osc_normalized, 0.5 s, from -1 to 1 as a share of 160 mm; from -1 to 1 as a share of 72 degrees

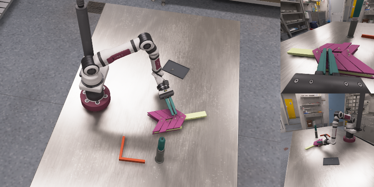R 452 -36 49, 51 -81 -28, -86 -50 -12, 6. Camera 445 -1022 1514, -11 59 -80, 98 19 1

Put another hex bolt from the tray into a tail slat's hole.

[0.000, 0.000, -0.007, 0.000, 0.000, 0.000, 0.99]
